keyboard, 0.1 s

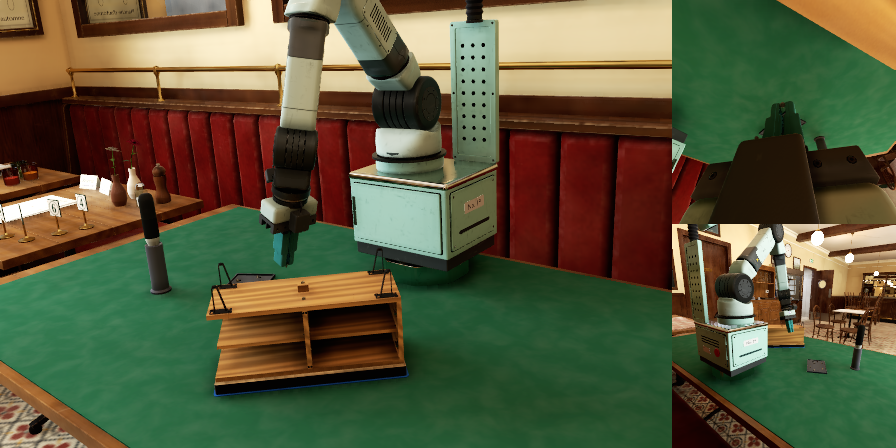R -132 428 1195, -20 96 20, -79 -4 -62, 6. Camera 573, -2 30 95, 100 8 0

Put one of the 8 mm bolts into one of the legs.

> d17 r8 s14 k3 q1 l2 x1
